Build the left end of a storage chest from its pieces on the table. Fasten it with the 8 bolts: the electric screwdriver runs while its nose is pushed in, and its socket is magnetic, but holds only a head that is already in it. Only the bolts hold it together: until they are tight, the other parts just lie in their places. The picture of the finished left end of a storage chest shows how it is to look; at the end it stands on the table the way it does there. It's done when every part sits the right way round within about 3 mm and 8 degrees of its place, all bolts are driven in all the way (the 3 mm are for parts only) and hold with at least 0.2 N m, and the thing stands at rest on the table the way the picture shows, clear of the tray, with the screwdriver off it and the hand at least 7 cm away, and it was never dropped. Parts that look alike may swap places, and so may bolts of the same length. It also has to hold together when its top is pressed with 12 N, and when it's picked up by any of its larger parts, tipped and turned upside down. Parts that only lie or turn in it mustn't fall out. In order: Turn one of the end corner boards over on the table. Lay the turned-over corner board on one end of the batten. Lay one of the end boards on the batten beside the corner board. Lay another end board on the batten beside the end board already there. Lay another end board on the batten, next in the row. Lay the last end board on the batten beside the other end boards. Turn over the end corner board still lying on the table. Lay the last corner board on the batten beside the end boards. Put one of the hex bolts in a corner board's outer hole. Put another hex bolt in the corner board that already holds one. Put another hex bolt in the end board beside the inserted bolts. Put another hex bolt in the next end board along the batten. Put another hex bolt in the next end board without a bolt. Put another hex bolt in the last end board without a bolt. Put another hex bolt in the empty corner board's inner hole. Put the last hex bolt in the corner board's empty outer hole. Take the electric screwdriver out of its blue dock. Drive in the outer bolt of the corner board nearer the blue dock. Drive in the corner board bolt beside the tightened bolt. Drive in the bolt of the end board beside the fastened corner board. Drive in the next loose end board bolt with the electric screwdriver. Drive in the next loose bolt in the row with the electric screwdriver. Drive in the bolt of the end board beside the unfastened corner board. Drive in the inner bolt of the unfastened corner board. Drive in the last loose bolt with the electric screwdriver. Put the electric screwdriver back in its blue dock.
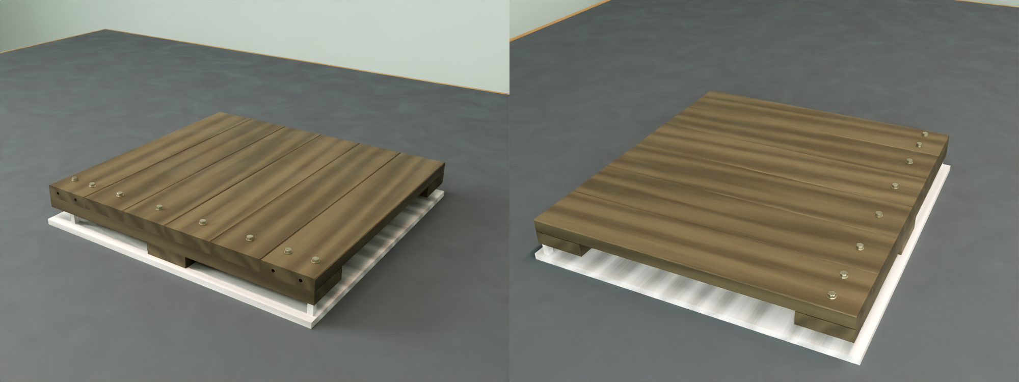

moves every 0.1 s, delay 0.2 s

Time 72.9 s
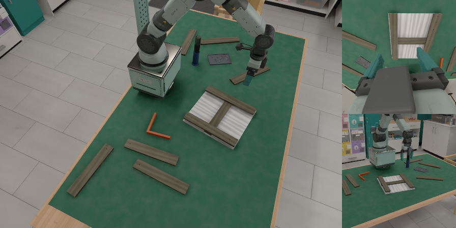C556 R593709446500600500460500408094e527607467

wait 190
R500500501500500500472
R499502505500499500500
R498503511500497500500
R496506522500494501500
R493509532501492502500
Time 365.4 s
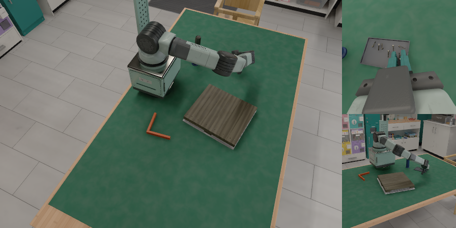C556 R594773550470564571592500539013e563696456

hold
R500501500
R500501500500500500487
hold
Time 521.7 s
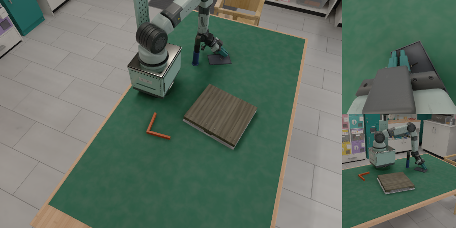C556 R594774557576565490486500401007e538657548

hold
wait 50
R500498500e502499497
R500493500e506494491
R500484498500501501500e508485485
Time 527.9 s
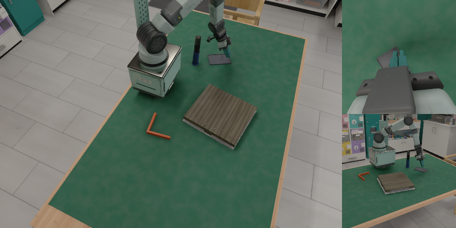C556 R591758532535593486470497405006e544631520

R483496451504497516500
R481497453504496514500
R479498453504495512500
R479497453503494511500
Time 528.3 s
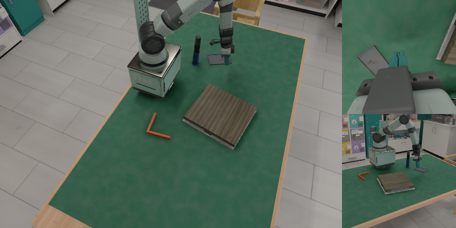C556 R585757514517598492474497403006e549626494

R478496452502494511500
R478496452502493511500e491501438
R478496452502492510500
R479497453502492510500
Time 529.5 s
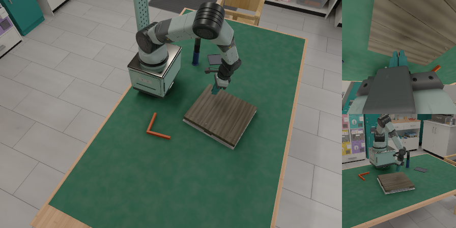C556 R557754453475597497507499400006e532628434

R476504452499493509500
R476505455499492509500
R477506458498493508500e491510484
R481508466498494506500
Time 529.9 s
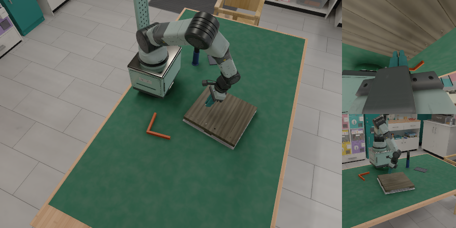C556 R546755433463593493518500402006e526631426

R489511479499497504500
R495511491
R499506498
hold
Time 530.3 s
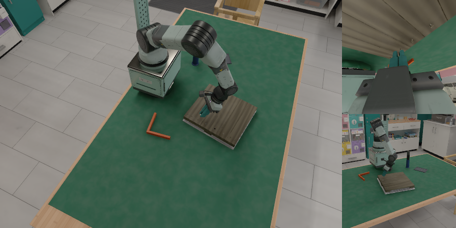C556 R541759423458590490523500403006e525636421

hold
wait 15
R500500500500499500500
hold
R499501500
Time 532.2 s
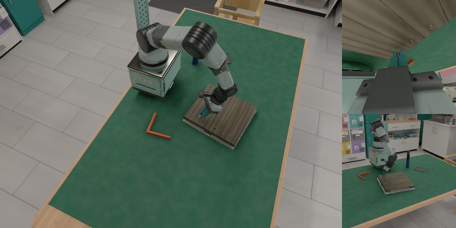C556 R541760423458590490523500403006e525636422

R498502499
R496504498
R496504498
R496504498
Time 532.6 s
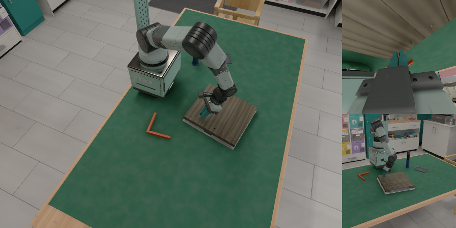C556 R540761423458590490524500403006e525637421

R497504499
R497504500
R498503500
R499503499
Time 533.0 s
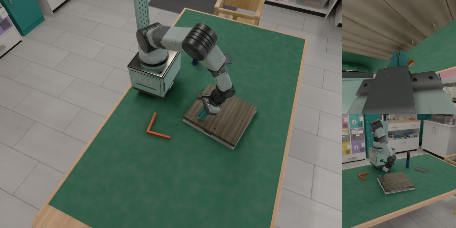C556 R538763422458590490523500403006e525637421

hold
R500502500
hold
R500501500
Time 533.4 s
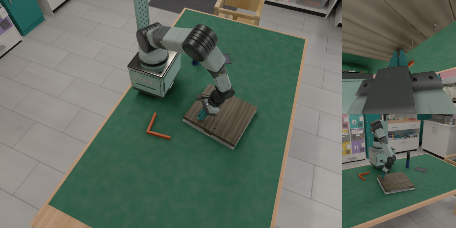C556 R538763422458590490524500403006e526638420

R500502500
R499502500
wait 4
R499503500
hold
R500500500
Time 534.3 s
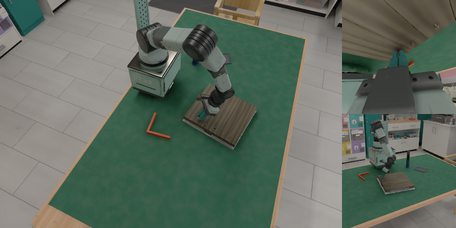C556 R538763422458590490524500403006e526638421

R499500500
hold
hold
hold
hold
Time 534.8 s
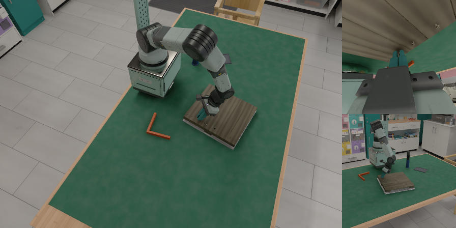C556 R538763422458590490524500403006e526638420

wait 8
R500500499
R501499499
R501500500
R500501500
hold
R499501500
R499502500
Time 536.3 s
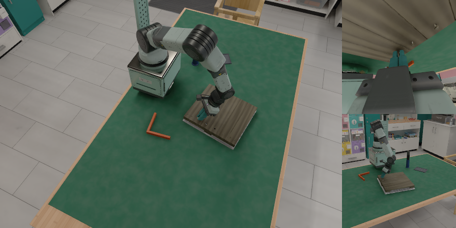C556 R538763422458590490524500403006e526638420

R498502499
hold
hold
hold
hold
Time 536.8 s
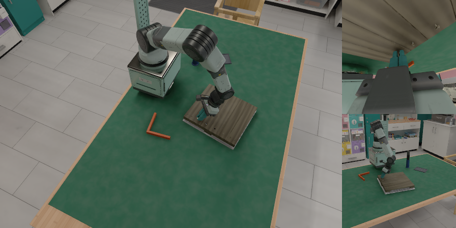C556 R538764422458590490523500403006e526638420

R500501500
hold
R500501500
R500501500
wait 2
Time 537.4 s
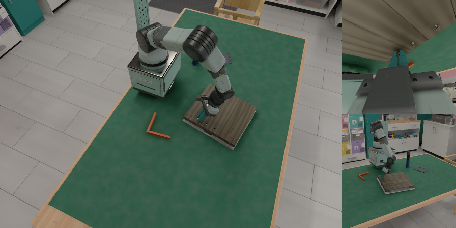C556 R538764422458590490524500403006e526639420

hold
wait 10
R500500500500500500514
R500500500500500500507
hold
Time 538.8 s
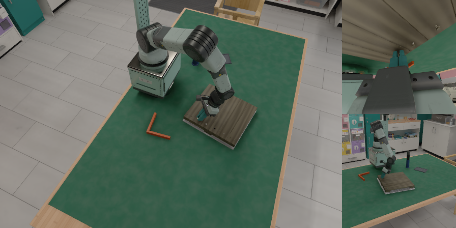C556 R538764422458590490524500403006e526639420

hold
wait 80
R501498500
R501492500
R504487506500502499500
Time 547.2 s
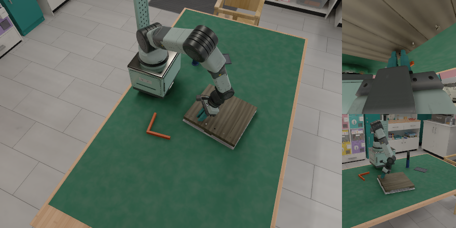C556 R538764422458590490524500403013e526639420

R509484520501506496500
R516486534501510493500
R520492543501514492500
R522497548501516491500e508493513
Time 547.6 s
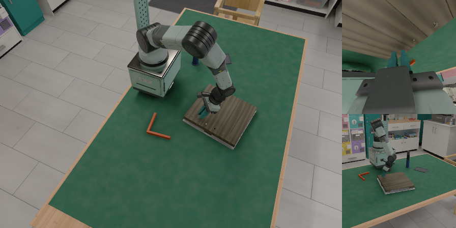C556 R541759428461592493518500402013e525633424

R522498549501516490500
R523499550500515490500
R523500550499515490500
R522501549499516490500
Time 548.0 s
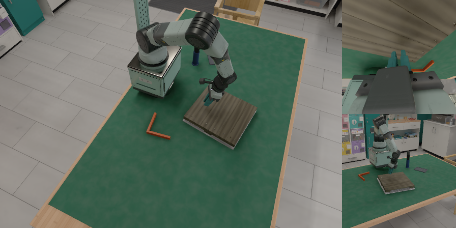C556 R550757448473596501495499400013e530629432

R520502549499516490500
R520502551498516490500e523492547
R520503551497516490500
R520503549497516491500
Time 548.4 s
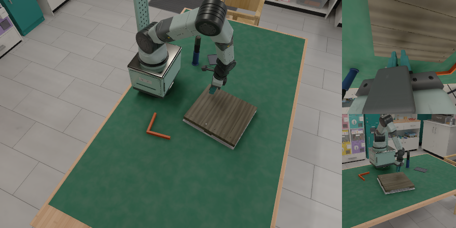C556 R560758472490599502470499405013e540625449

R520504549497516491500
R520504547496516491500
R519504547495516491500
R518504548494516492500
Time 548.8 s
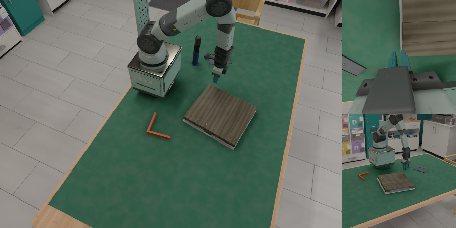C556 R568760490501600499451500413013e547623480

R517504550493515492500
R516504548493515492500
R517504549493515493500e490515554
R517505549493515493500
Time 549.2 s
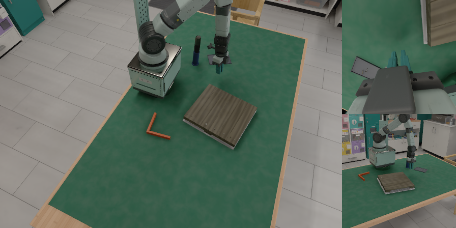C556 R575761510512599488432499426013e544626512

R515506547492515493500
R513506548492515494500e492525540
R512506549492515494500
R511507548492514495500
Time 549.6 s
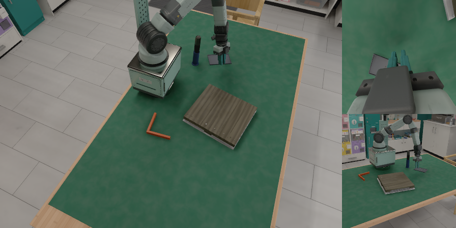C556 R582764530517595474417499444013e541635531

R509508545492513496500
R508507536493511497500
R505504523495507498500
R503502513497504498500
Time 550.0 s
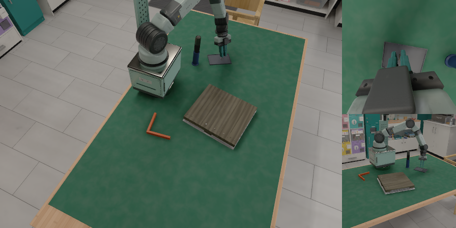C556 R586767551515590459407499464013e539650544

R501501506499502499500
hold
hold
hold
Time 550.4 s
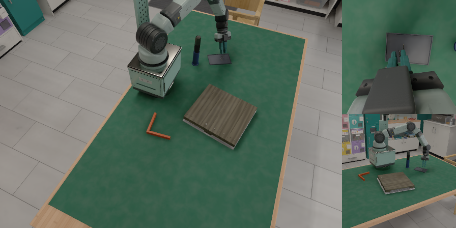C556 R587767555515588456405500468013e538654546

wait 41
R500500500499500500500
R500501500498500499500
R500502499495500498500
R500504499490500497500
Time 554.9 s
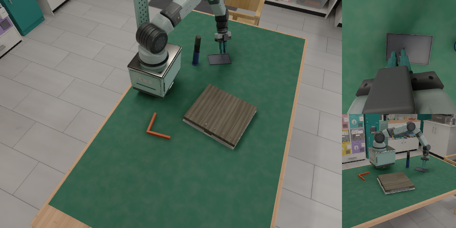C556 R587767555515588455406499467013e538654547

R500505499487500495500
R500507499485500494500
R501506499484500495500e492533515
R501506500486499495500
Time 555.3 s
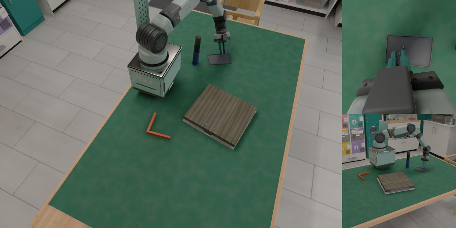C556 R587769554520580443405500467013e534663554

R501505500490499496500
R500505500493500497500
R499505501496500499500
R500505501498500500500
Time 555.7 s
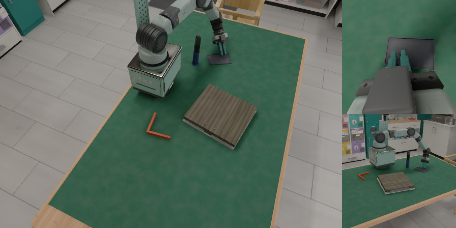C556 R588772554525566429406500467013e532674558

R501505500
hold
R500501500
R499501500
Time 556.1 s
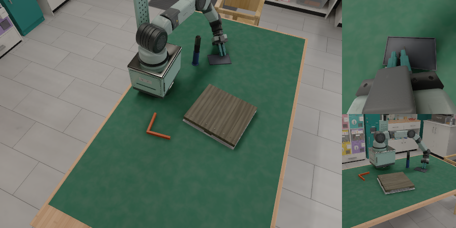C556 R588774554525564428406499467013e532678558

R499501500500500500487
hold
hold
hold
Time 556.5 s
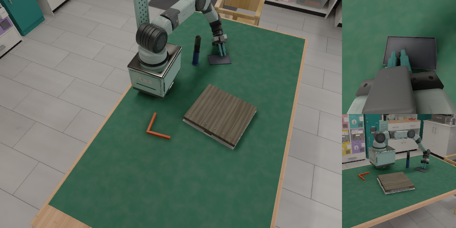C556 R587774554525564428406499467013e532678558

R500501499500500500500
hold
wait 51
R500497500
R500491499
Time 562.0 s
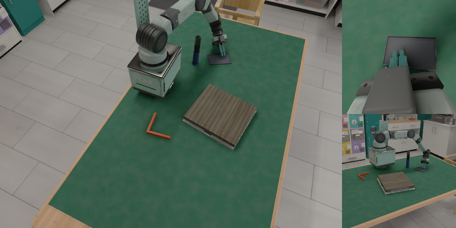C556 R587774554525564428406500467006e531678558

R499480495501499500500
R498471488503498501500
R497472477507496503500
R497479465510494504500
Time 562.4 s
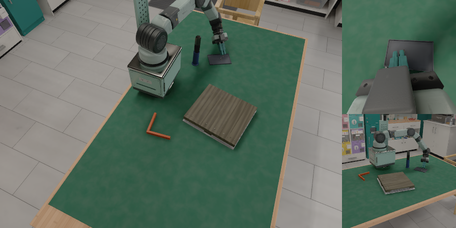C556 R587766552526566429406500465006e531667557

R496487457511493505500
R495490454512493506500
R492492452512492507500e508455466
R489493452512491507500
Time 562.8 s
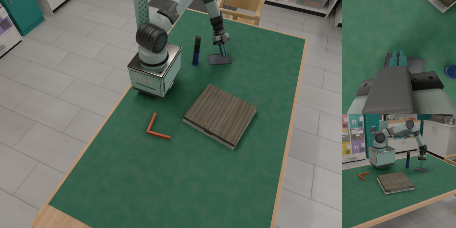C556 R585759533527579445411500455006e531645548

R486494453512491508500
R485496454512491508500
R484497453511490508500
R482497454511490508500
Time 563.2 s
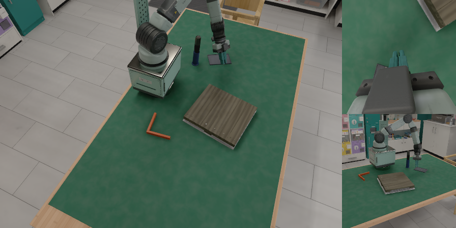C556 R580757515525589462417499444006e534630534

R481497454510490509500
R480497454510490509500
R481498456509490509500
R483498462508491508500
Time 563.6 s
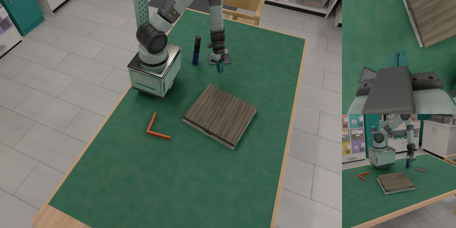C556 R572756496518596479427499432006e538622518

R485499466507492508500
R486499469506493507500
R485498469505493507500e497496421
R484498468505493507500
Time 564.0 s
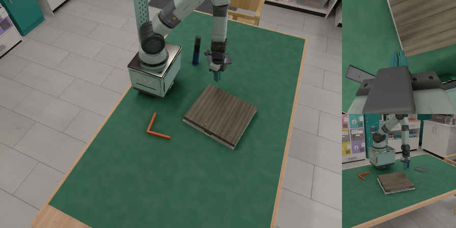C556 R566755481509599491436499423006e542617487

R482498465506492508500e484503423
R481498462507491509500e479506427
R479499459507490510500
R477500456507489511500
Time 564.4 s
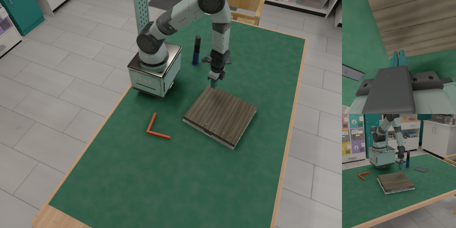C556 R558754466498600500445499416006e536618455

R476500454506489512500
R473501454506488513500
R472502455505488513500
R470503454505488513500
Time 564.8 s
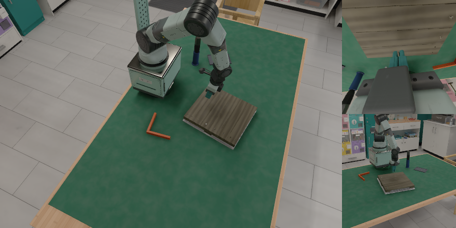C556 R546754445478597509462500407006e523624431

R470504458504489512500
R472507462503490511500
R479510472501492509500e498517486
R489513485500496505500
